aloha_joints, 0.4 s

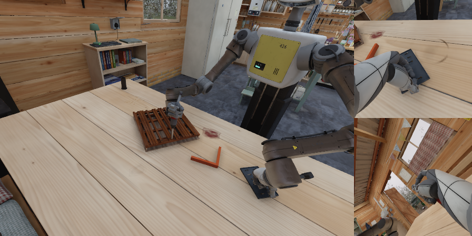R joints 35 10 -9 68 130 -47 -20, 713 30 231, -16 97 20, 92 8 38, 0, tips 25 81 121, 25 86 104, 6 46 78, -12 38 73. L joints 50 57 -63 80 101 -89 -83, 545 405 17, -18 34 -92, 47 86 22, 0, tips 18 -40 122, 19 -61 124, 7 -47 80, -11 -43 71. Torso joints 731. Base. Camera 1104 475 605, -50 -65 -57, -83 55 9
[0.873, 0.993, -1.104, 1.389, 1.768, -1.560, -1.448, 0.00, 0.018, -0.040, 0.122, 0.019, -0.061, 0.124, 0.007, -0.047, 0.080, -0.011, -0.043, 0.071, 0.610, 0.181, -0.165, 1.194, 2.262, -0.827, -0.346, 0.00, 0.025, 0.081, 0.121, 0.025, 0.086, 0.104, 0.006, 0.046, 0.078, -0.012, 0.038, 0.073, 0.731, 0.000, 0.000, 0.000]

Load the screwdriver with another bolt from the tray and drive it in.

[0.850, 1.004, -1.108, 1.411, 1.756, -1.549, -1.466, 0.00, 0.019, -0.041, 0.123, 0.019, -0.061, 0.124, 0.006, -0.047, 0.080, -0.011, -0.044, 0.071, 0.607, 0.172, -0.153, 1.174, 2.270, -0.839, -0.354, 0.00, 0.028, 0.096, 0.109, 0.025, 0.079, 0.103, 0.006, 0.047, 0.075, -0.012, 0.041, 0.069, 0.730, 0.000, 0.000, 0.000]
